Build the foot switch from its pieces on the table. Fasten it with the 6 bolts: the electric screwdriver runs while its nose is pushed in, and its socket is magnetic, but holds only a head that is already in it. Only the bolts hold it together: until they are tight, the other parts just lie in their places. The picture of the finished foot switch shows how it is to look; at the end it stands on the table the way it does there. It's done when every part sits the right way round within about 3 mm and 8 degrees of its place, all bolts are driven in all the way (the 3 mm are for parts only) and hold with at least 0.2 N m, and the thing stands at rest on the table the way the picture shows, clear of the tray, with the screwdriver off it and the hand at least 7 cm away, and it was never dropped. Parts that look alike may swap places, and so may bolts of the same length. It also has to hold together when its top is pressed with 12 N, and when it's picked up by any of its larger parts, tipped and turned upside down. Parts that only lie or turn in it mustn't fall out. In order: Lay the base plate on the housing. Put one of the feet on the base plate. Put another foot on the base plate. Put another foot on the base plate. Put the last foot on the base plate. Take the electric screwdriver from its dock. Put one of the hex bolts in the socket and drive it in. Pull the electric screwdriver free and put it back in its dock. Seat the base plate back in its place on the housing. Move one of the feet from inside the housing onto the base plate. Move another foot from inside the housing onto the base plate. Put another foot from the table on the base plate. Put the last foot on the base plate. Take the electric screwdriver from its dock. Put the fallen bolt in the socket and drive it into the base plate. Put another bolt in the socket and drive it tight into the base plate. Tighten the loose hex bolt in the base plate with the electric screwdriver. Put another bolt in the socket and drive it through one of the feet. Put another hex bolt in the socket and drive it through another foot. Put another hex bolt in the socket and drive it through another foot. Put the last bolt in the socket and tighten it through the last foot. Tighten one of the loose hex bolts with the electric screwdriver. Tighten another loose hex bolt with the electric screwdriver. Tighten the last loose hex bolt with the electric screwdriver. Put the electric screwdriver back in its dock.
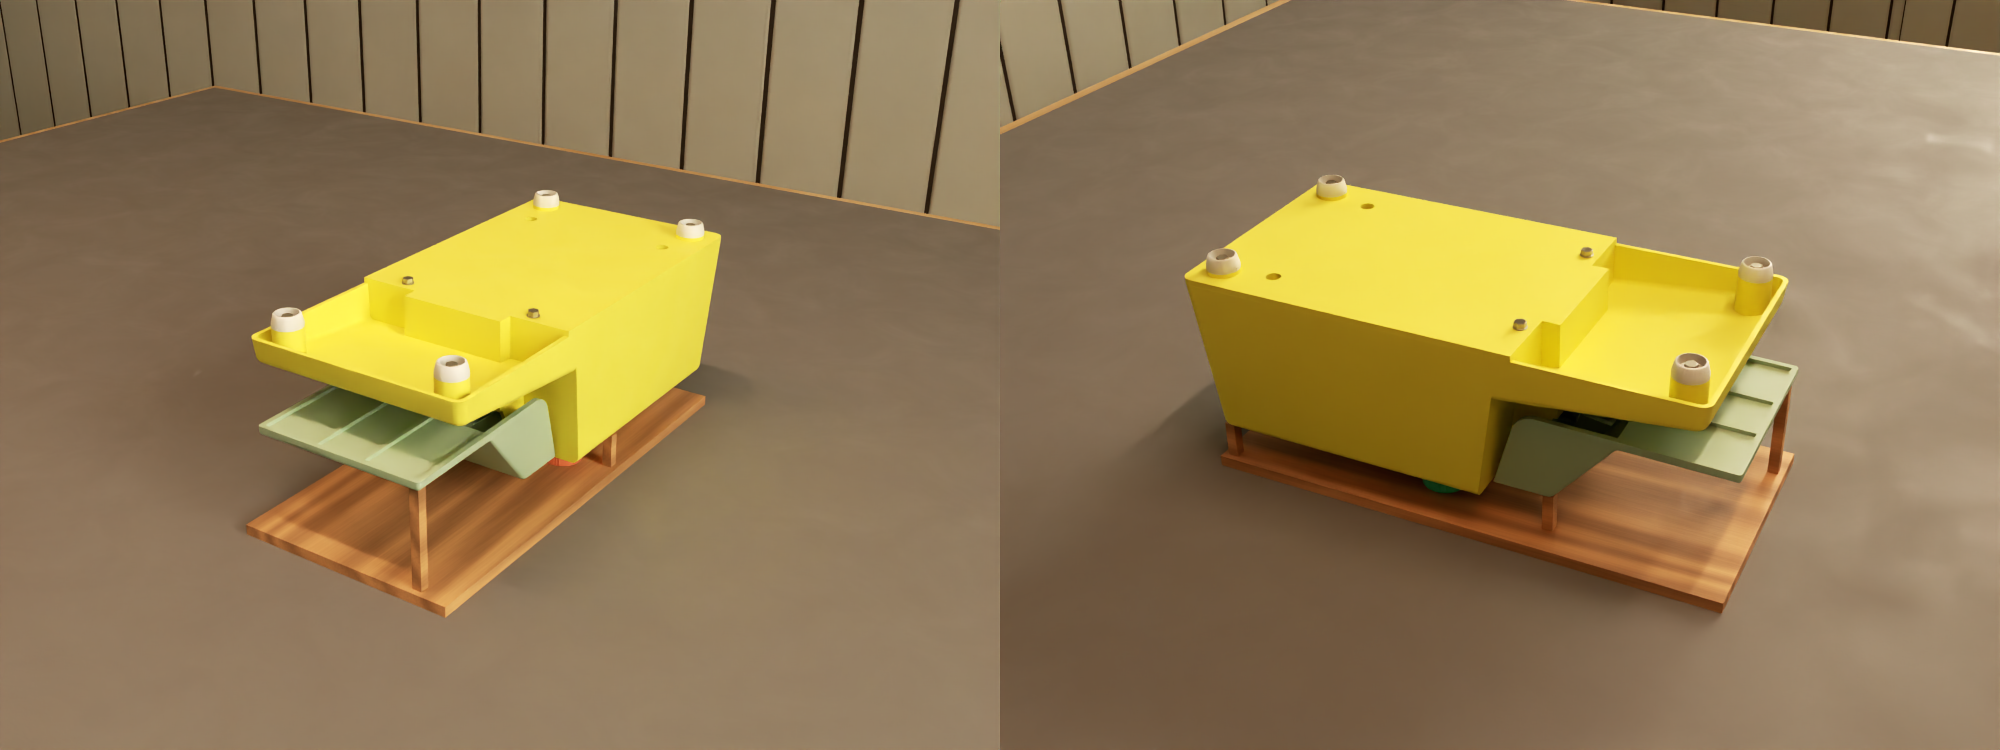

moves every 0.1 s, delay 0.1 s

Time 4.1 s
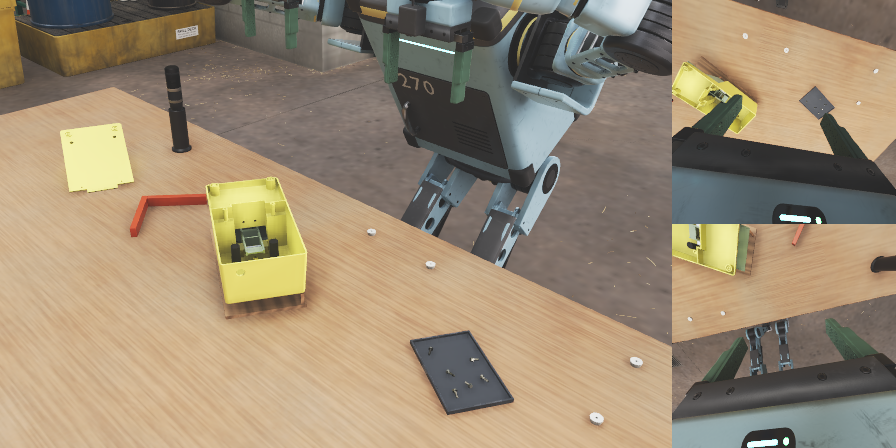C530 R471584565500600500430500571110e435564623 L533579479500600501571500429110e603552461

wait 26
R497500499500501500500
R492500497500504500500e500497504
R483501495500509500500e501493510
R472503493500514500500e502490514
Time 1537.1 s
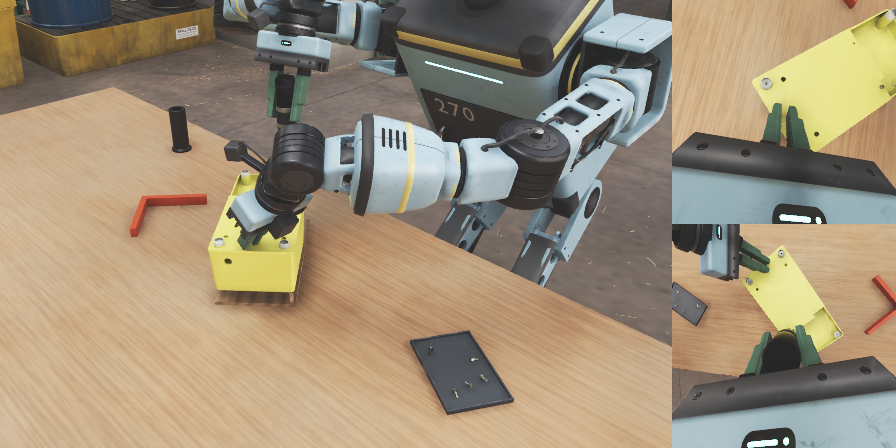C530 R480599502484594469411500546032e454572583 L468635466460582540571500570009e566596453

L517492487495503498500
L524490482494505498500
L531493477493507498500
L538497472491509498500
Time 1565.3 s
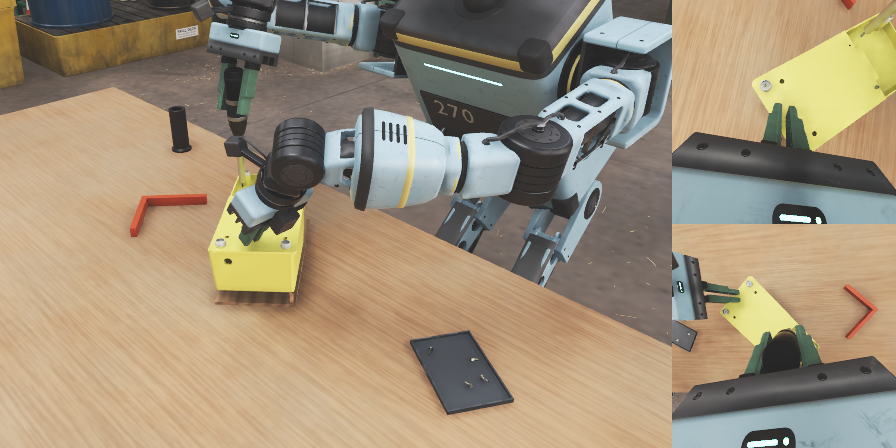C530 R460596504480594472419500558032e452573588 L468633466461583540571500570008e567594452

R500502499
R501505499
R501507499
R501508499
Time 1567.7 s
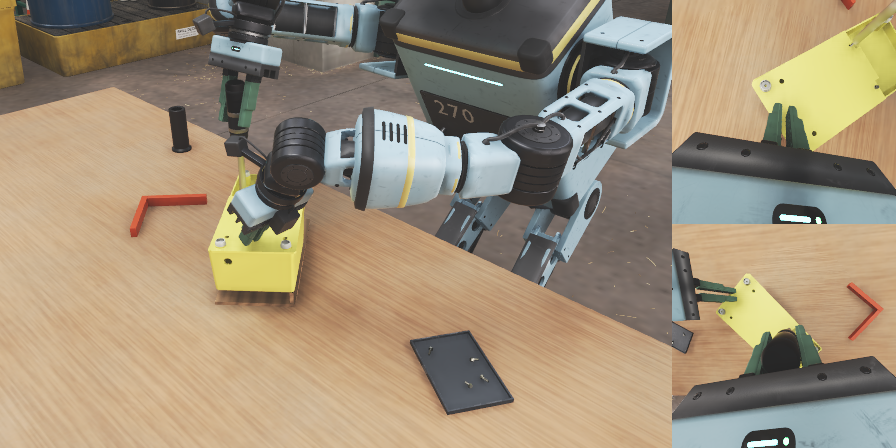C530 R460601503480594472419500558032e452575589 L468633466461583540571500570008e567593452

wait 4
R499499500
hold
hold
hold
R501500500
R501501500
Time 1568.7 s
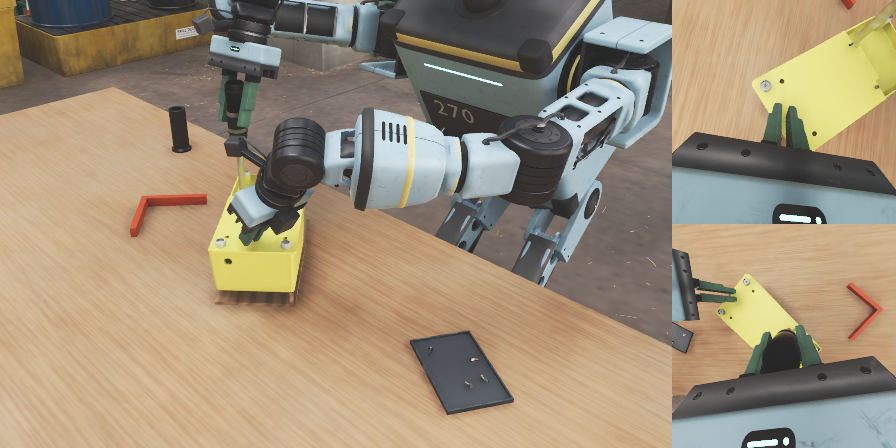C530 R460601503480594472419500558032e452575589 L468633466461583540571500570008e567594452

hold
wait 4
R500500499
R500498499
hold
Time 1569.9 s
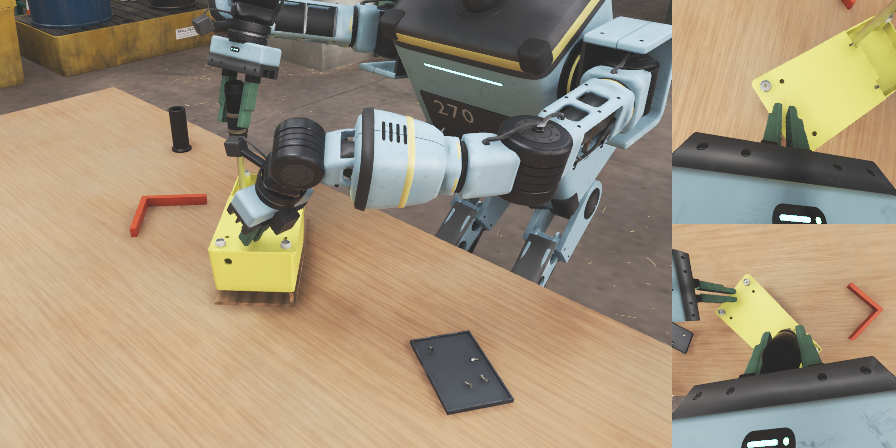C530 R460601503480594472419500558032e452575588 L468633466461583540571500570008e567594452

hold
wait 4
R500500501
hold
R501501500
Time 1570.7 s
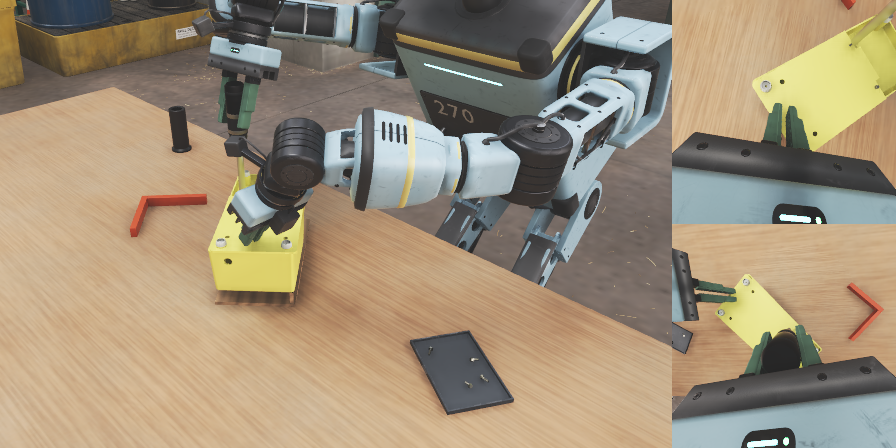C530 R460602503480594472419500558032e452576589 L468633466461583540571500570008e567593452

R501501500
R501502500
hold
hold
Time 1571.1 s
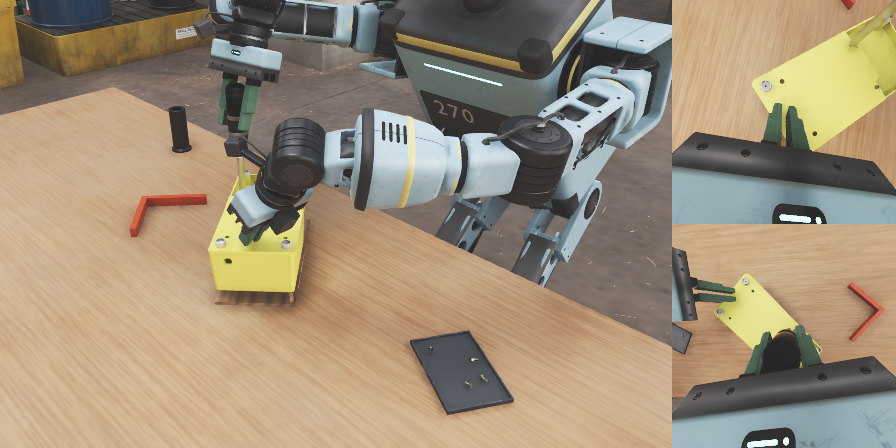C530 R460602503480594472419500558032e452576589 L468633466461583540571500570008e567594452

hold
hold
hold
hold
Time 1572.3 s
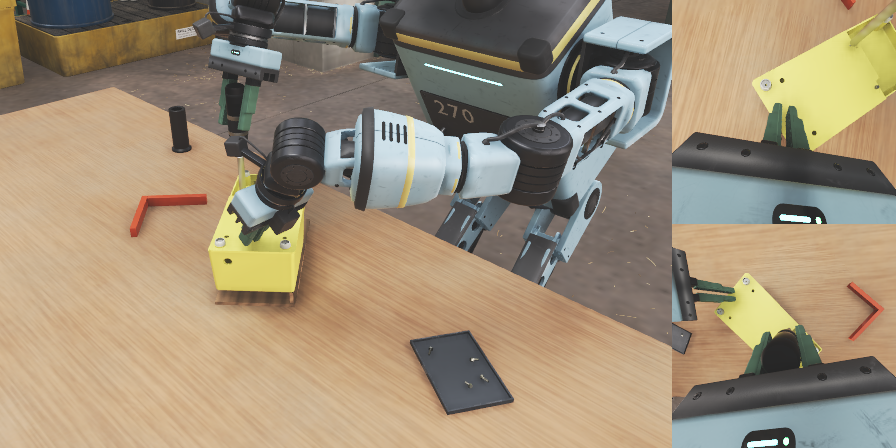C530 R460602503480594473419500558032e452576589 L468633466461583540571500570008e567594452

hold
R500500500
R500500501
R501500502
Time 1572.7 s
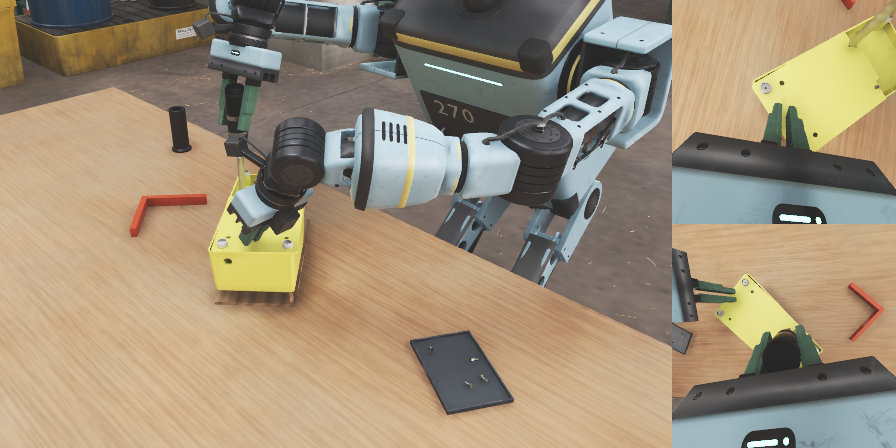C530 R460602503480594472419500558032e452576588 L468633466461583540571500570008e567594452

R501500503
R500500503
hold
hold
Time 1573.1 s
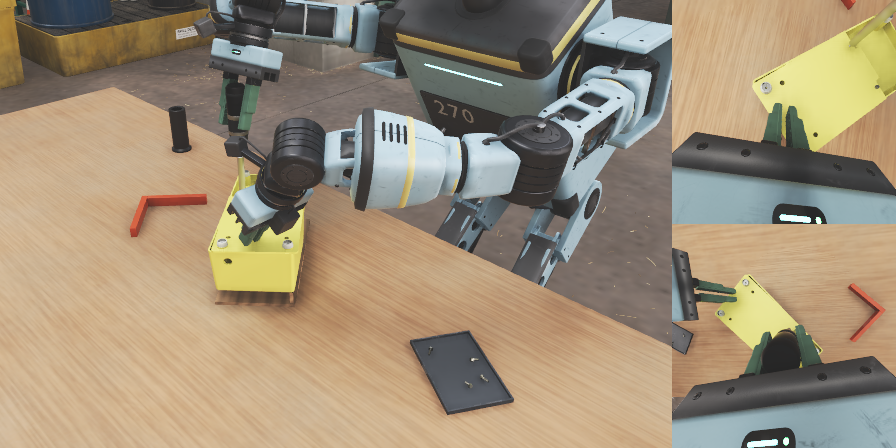C530 R460602503480593471419501558032e452576589 L468633466461583540571500570008e567594452

hold
hold
Re499513495
hold
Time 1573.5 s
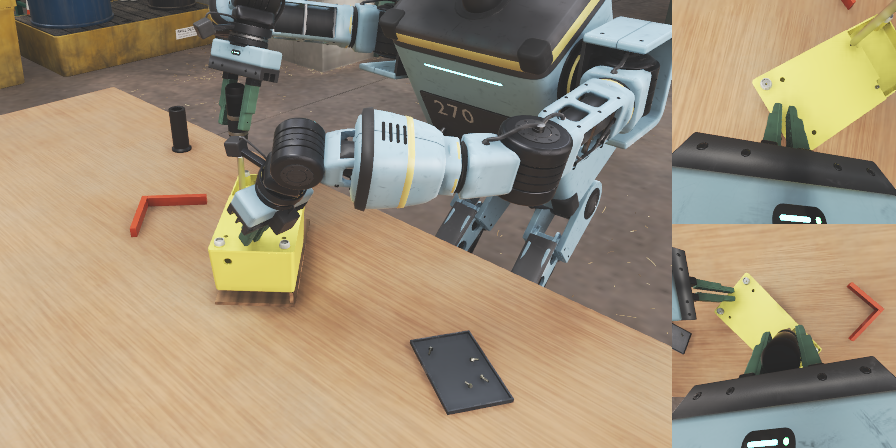C530 R460602504480594472419500558032e452576589 L468633466461583540571500570008e567594452

R500500497
R501500496
R500500498
R500500500
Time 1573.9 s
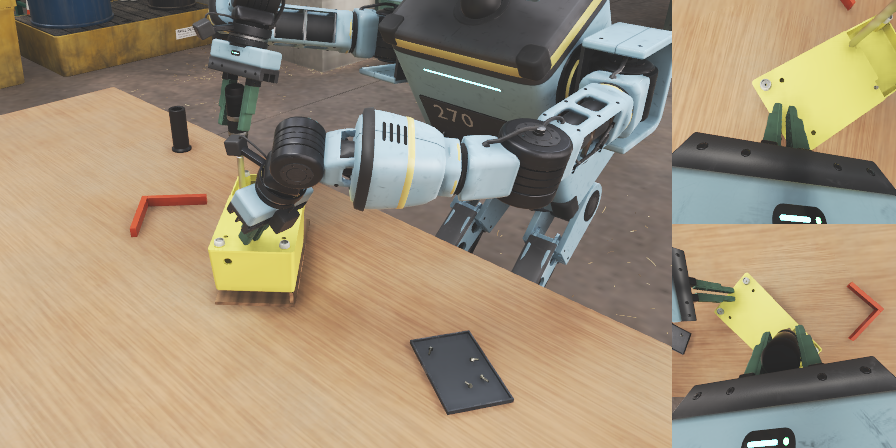C530 R460602503480594473419499558032e452579587 L468633466461583540571500570008e566595451

R500500502
R501500503
hold
R501500502
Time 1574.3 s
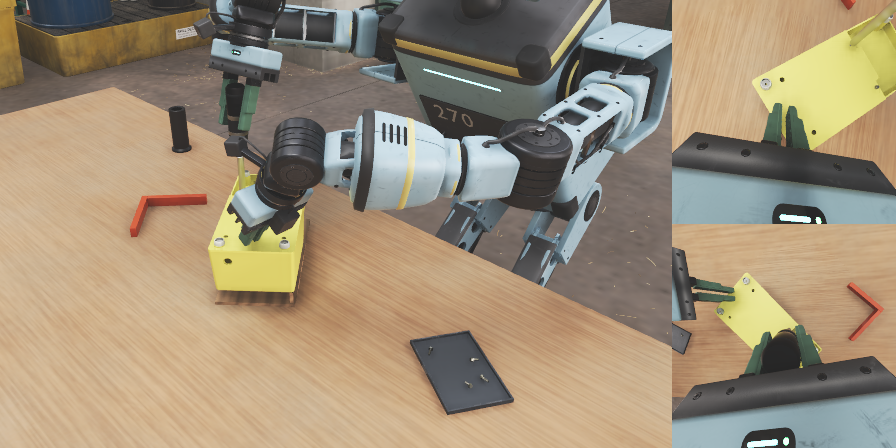C530 R460602504479594472419500558032e451580588 L468633466461583540571500570008e566595451

R500500501
R500500500
R500501498
R501500497
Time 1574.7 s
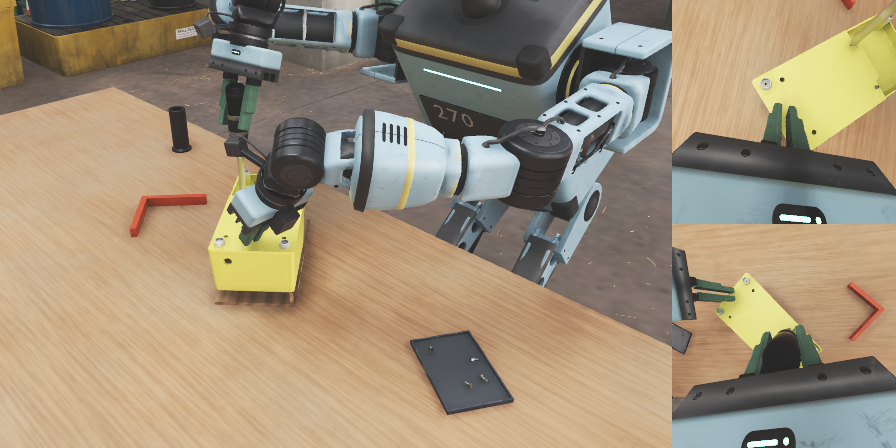C530 R460602504480594472419500558032e451580588 L468633466461583540571500570008e566595451

R501500497
R500500497
hold
hold
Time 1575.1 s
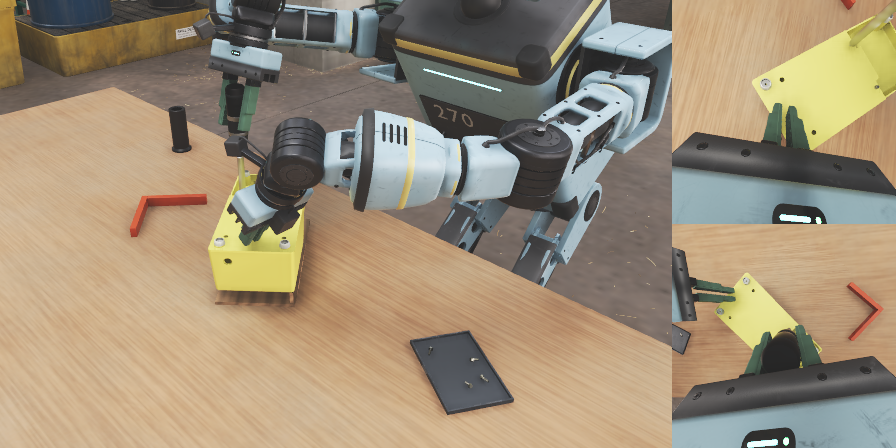C530 R460602503480594473419499558032e452579587 L468633466461583540571500570008e566595451

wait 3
R500500500
R500500501
R500500502
R500500502
R500501502
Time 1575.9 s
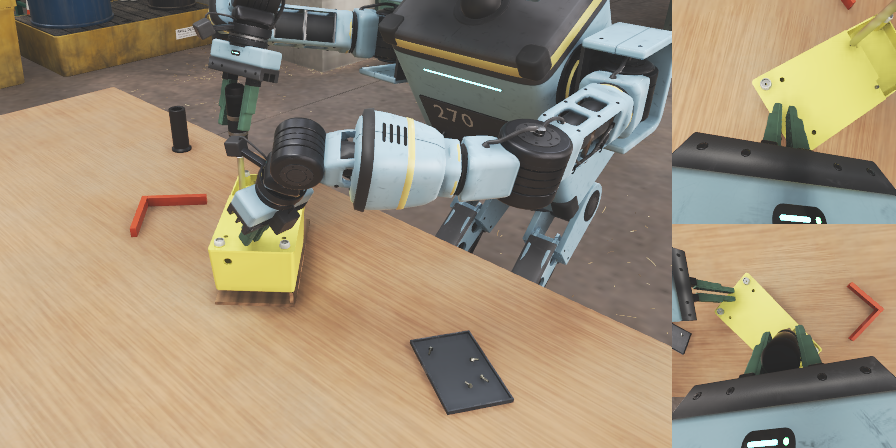C530 R460602503480594472419500558032e452579587 L468633466461583540571500570008e566595451

R500500502
R500500502
R500501502
hold
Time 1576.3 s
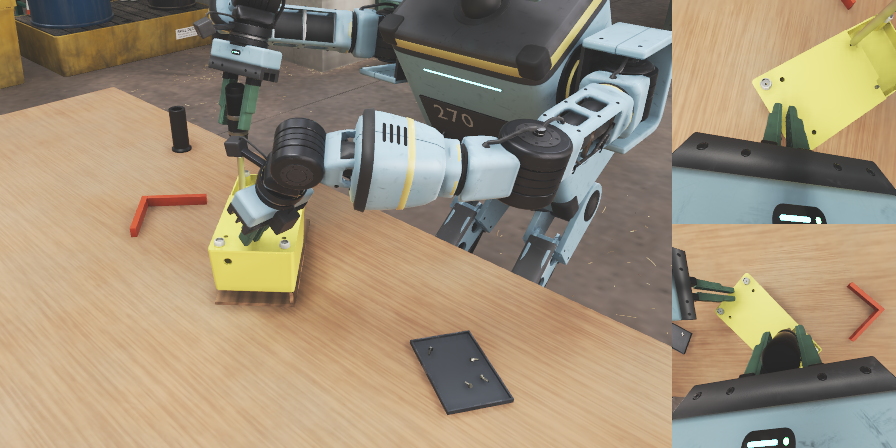C530 R460602504480594471419500558032e451580588 L468633466461583540571500570008e566595451

hold
hold
hold
Re500517491
hold
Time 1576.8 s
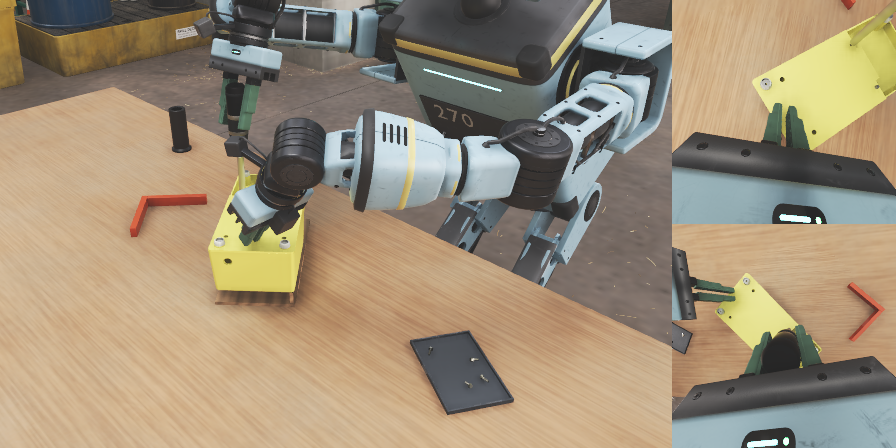C530 R460602504480594471419500558032e451580589 L468633466461583540571500570008e566595451

R500501499
R500499498
R500500498
R500500498
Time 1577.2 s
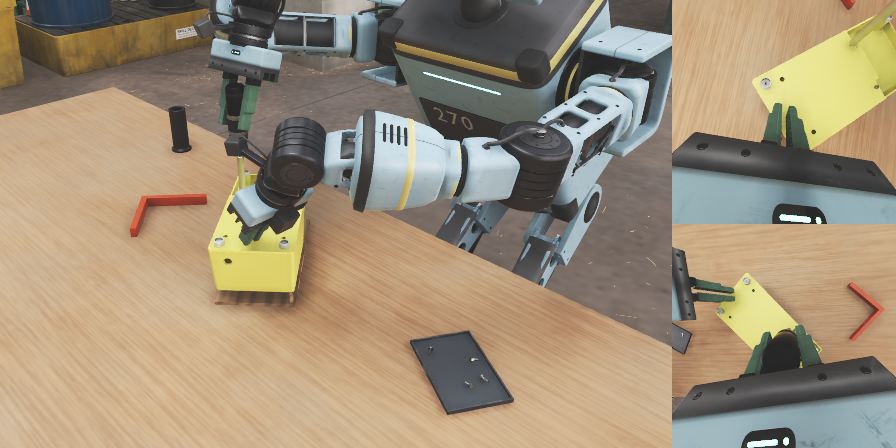C530 R460602504480594472419500558032e451584586 L468633466461583540571500570008e566595451

R501500497
R501499497
hold
hold
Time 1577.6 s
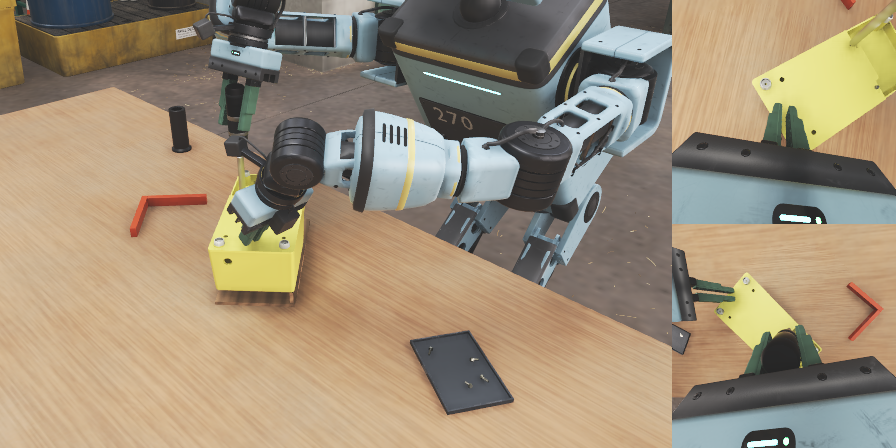C530 R460602503480594473419499558032e452584585 L468633466461583540571500570008e566595451

R500500499
hold
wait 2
Re500505500
Le500499500
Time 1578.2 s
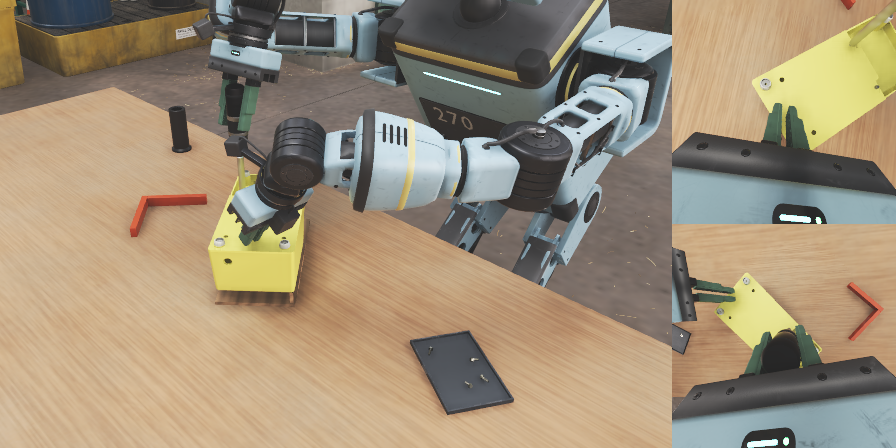C530 R460602503480594473419499558032e452584585 L468633466461583540571500570008e566595451

Re499503501
hold
hold
hold
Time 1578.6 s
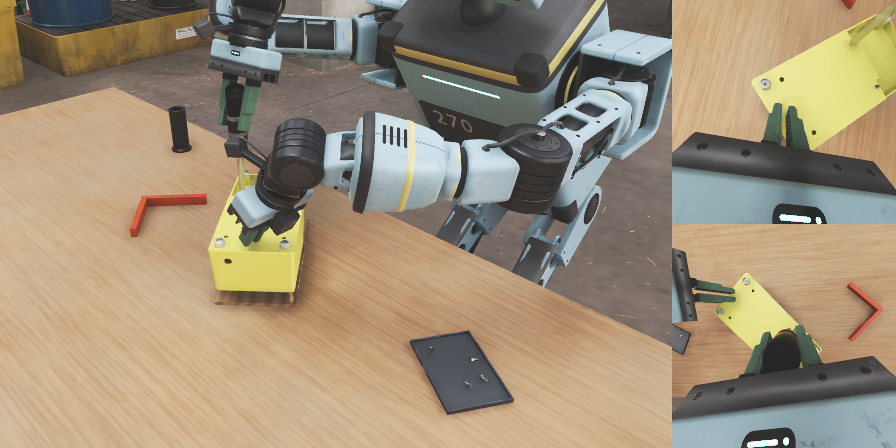C530 R460602503480594473419499558032e452585584 L468633466461583540571500570008e566596451

hold
hold
hold
hold
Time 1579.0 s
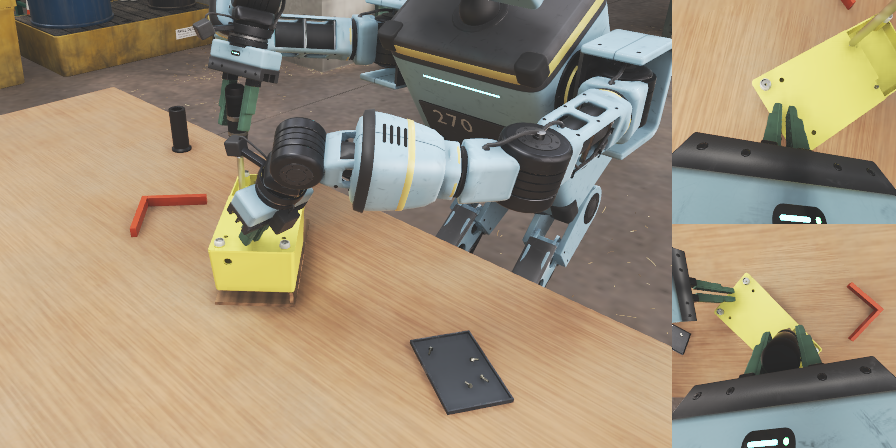C530 R460602503480594473419499558032e452585584 L468633466461583540571500570008e566596451

hold
hold
hold
hold
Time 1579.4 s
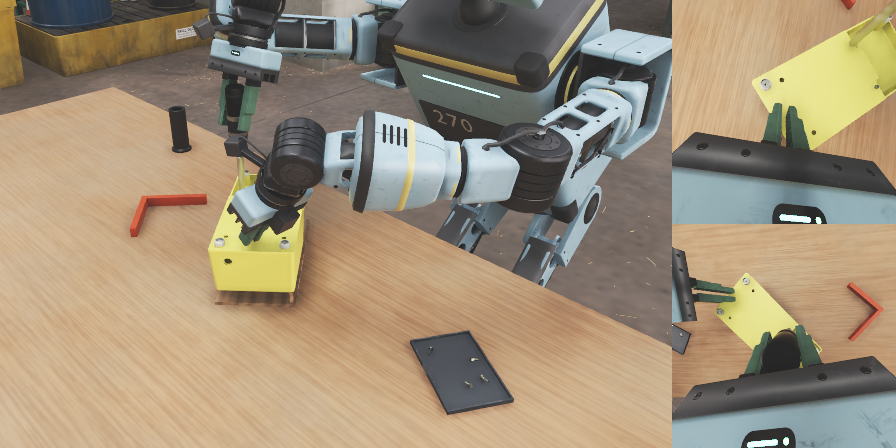C530 R460602503480594473419499558032e452585584 L468633466461583540571500570008e566596451

hold
hold
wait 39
R500500500
R500500501
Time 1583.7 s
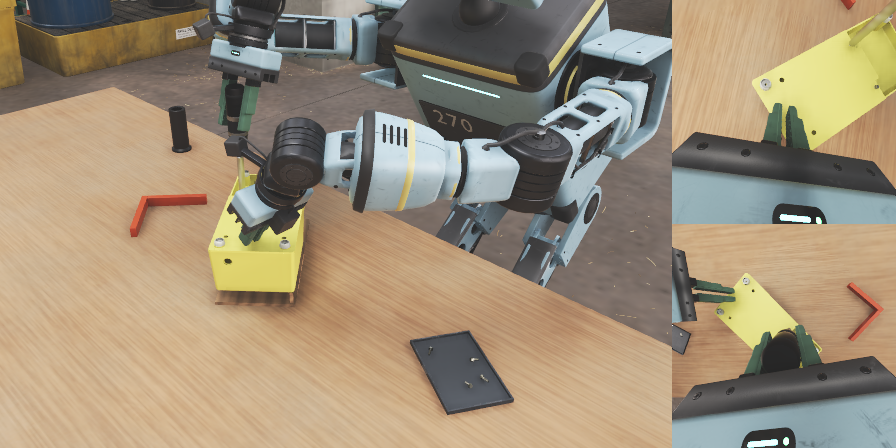C530 R460602503480594473419499558032e452585584 L468633466461583540571500570008e566596451

R500500502
R501500502
R501501502
R500501503
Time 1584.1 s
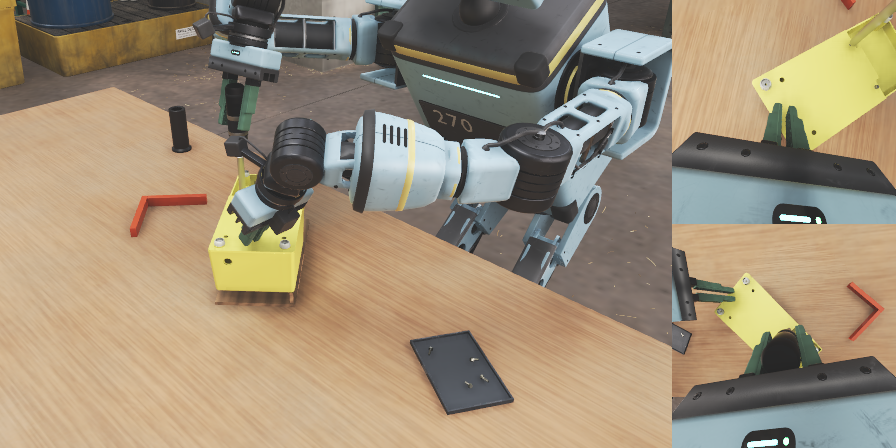C530 R460602503480594472419500558032e451585585 L468633466461583540571500570008e566596451

R500501503
hold
R500501502
hold
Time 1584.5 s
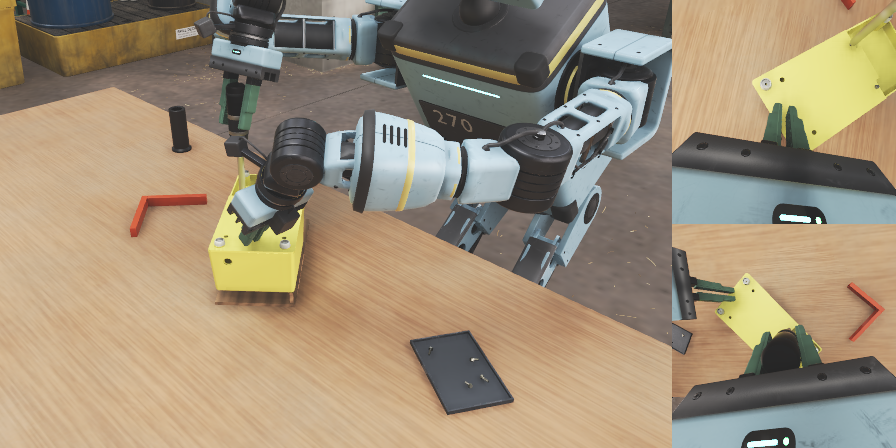C530 R460602504479593471419500558032e451585586 L468633466461583540571500570008e566596451

hold
hold
hold
hold
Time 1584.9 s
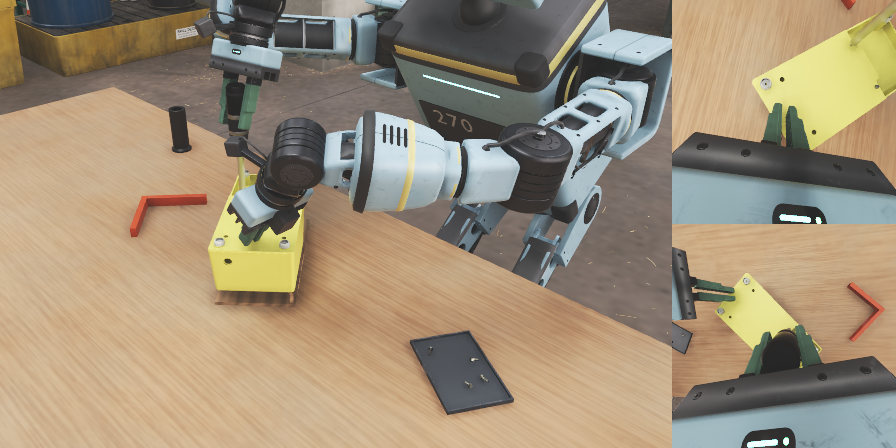C530 R460602504480593471419501558032e451585586 L468633466461583540571500570008e566596451

hold
Re501504496
hold
hold
hold
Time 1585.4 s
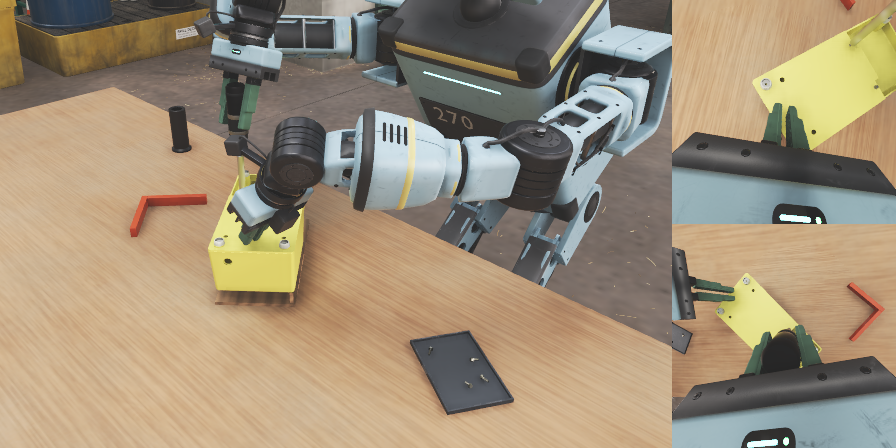C530 R460602504480593471419500558032e451587586 L468633466460583540571500570008e566595451

hold
hold
R500500500
R500500499
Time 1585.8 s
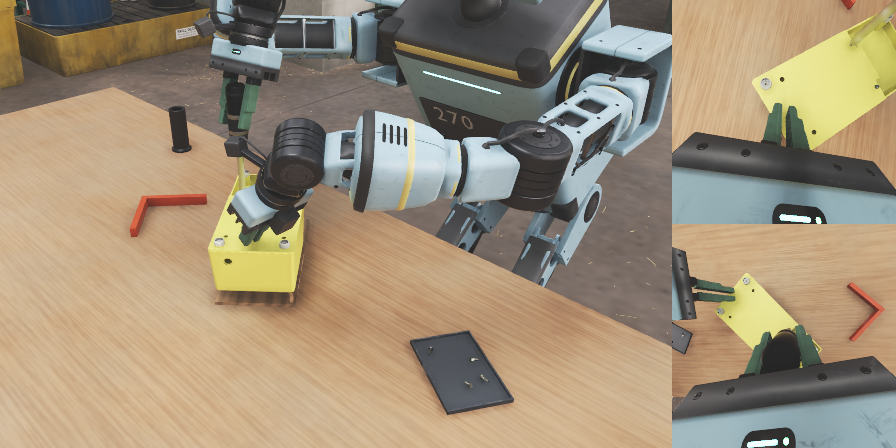C530 R460602504480593471419501558032e451587586 L468633466461583540571500570008e566595451

R500501498
R500500497
R500500497
R501500497
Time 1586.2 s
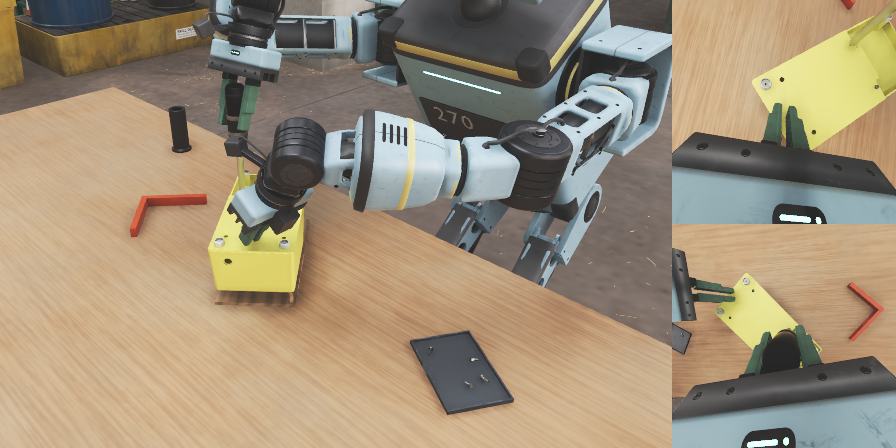C530 R460602503480594472419500558032e451586585 L468633466461583540571500570008e566595451

hold
R500500498
R500500498
hold
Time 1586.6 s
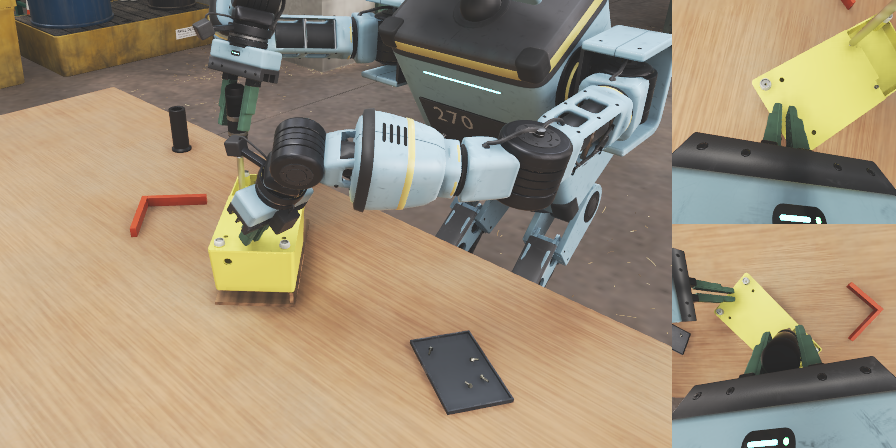C530 R460602503480594473419499558032e452586583 L468633466461583540571500570008e566595451

hold
hold
hold
hold
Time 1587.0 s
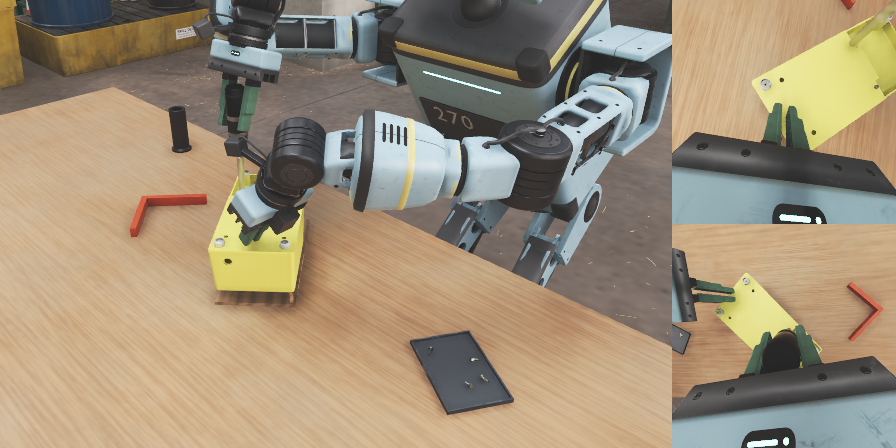C530 R460602503480594473419499558032e452586583 L468633466461583540571500570008e566595451

hold
hold
hold
hold
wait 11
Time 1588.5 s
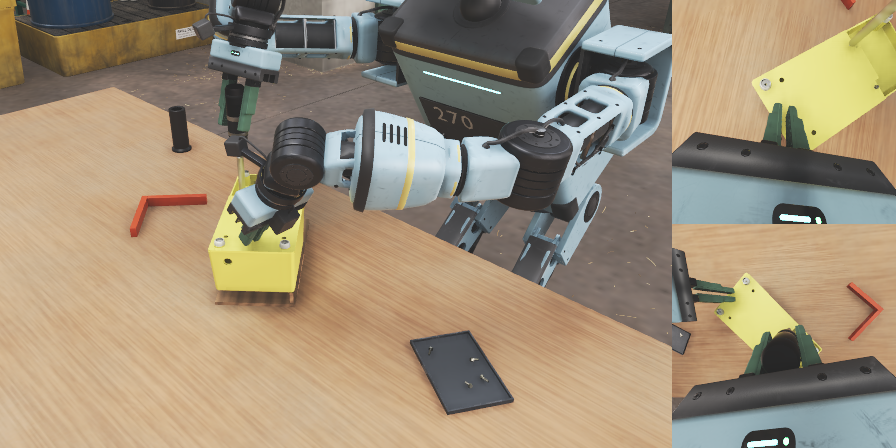C530 R460602503480594473419499558032e452586583 L468633466461583540571500570008e566595451

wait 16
R500500500
R500500501
R500500502
hold
hold
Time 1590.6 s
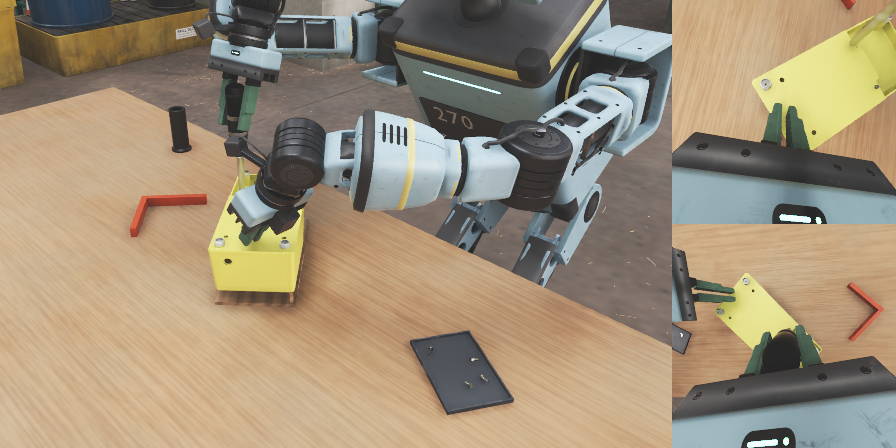C530 R460602503480594472419500558032e452586584 L468633466461583540571500570008e566595451

hold
hold
hold
hold
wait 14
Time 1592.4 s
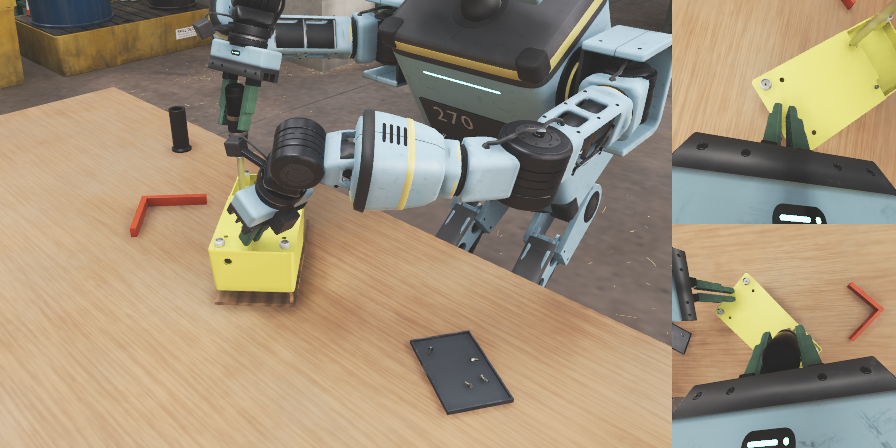C530 R460602503480594472419500558032e452586584 L468633466461583540571500570008e566595451

hold
hold
hold
hold
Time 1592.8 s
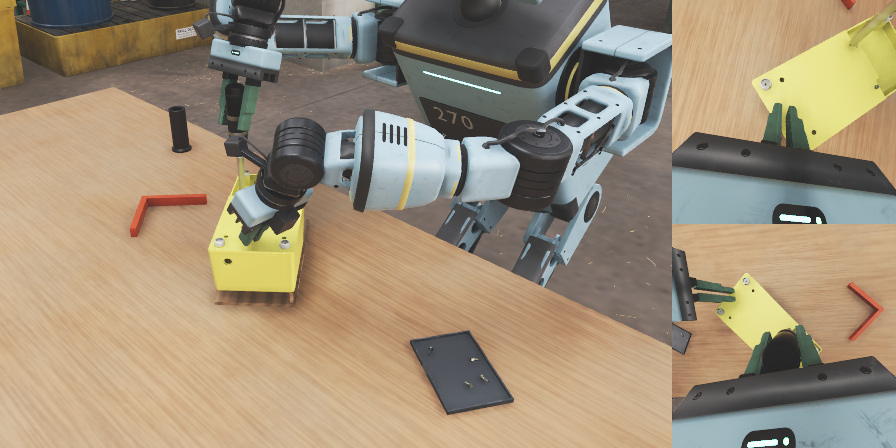C530 R460602503480594472419500558032e452586584 L468633466461583540571500570008e566595451

hold
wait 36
R500502500 L500502500
R500504500 L500504500
R500505500 L500506500
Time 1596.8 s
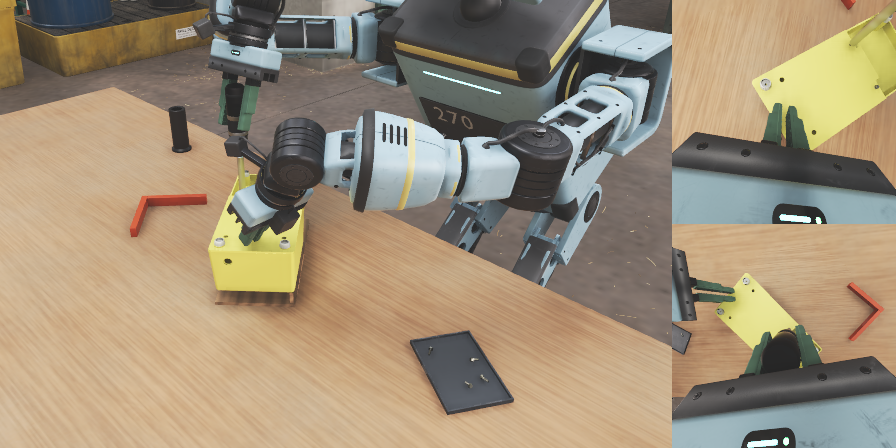C530 R460602503480594472419500558032e452586584 L468633466461583540571500570008e566595451

R500506499 L500506500
L500507500
R500506499 L500507500
L500508500
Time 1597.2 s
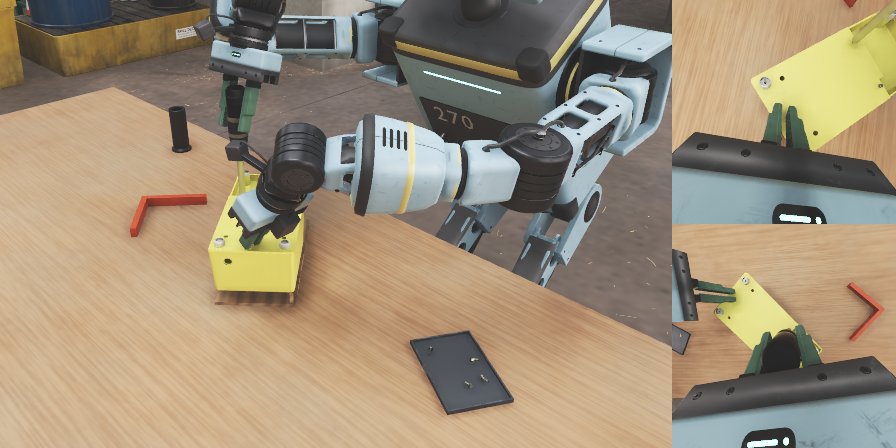C530 R460603503479594472419499558032e451587585 L468635466460583540571500570008e567596451

hold
hold
R499506499
hold
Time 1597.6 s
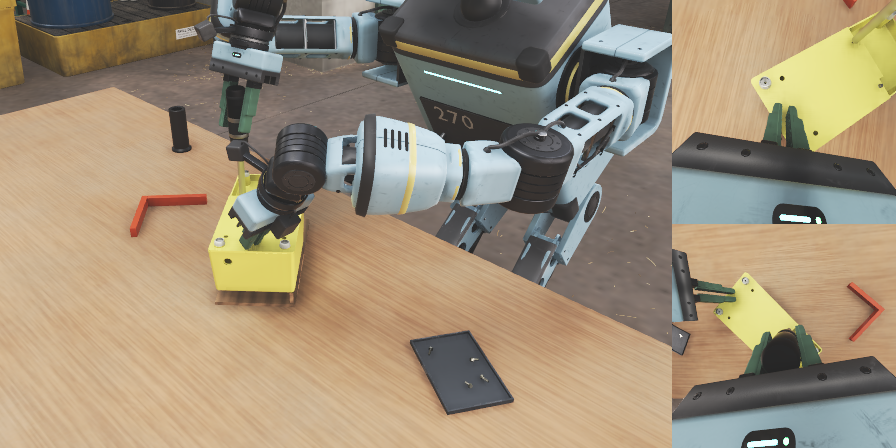C530 R460603503479594472419499558032e451587585 L468635466460582540571500570008e567596451

hold
R500505499
hold
hold
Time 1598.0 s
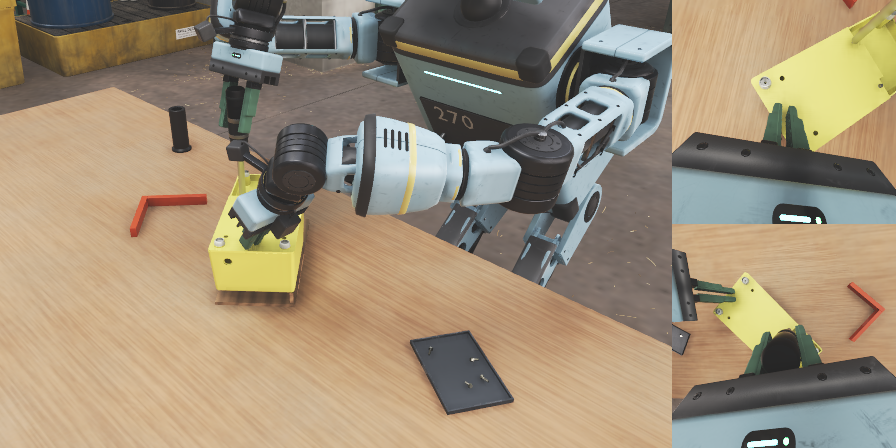C530 R460604503479594472419499558032e451587585 L468635466460582540571500570008e567596451

hold
hold
hold
hold
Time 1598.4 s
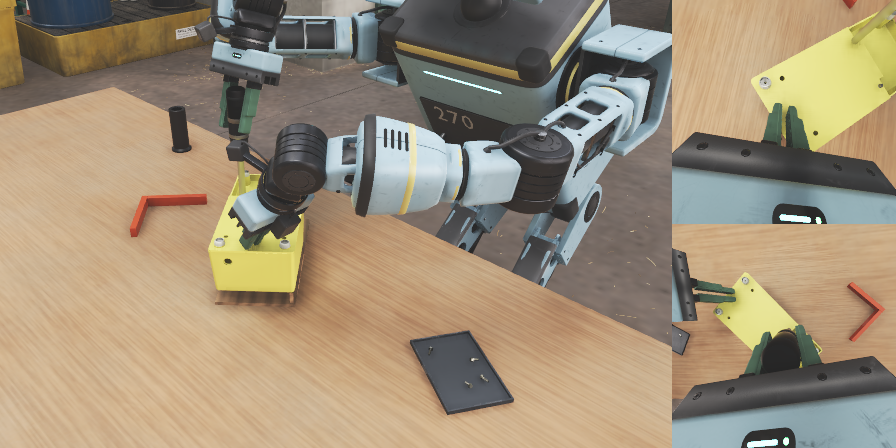C530 R460604503479594472419499558032e451587585 L468635466460582540571500570008e567596451

Le498510503
hold
hold
R500506499
